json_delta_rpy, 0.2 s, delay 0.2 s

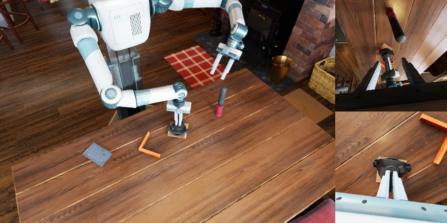R 557 72 94, 1 -1 -100, -65 -76 0, 9. L 517 352 312, 21 -58 -79, 97 24 8, 64. Base. Camera 1318 -409 1220, -58 31 -75, 49 87 -2

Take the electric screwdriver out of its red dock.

{"right": {"position": {"x": -3.5, "y": -41.7, "z": -0.6}, "rotation": {"roll": 0.0, "pitch": 0.4, "yaw": 1.2}, "grip": 0.08}, "left": {"position": {"x": -0.9, "y": 5.5, "z": -7.7}, "rotation": {"roll": 5.9, "pitch": -7.4, "yaw": -10.3}}}
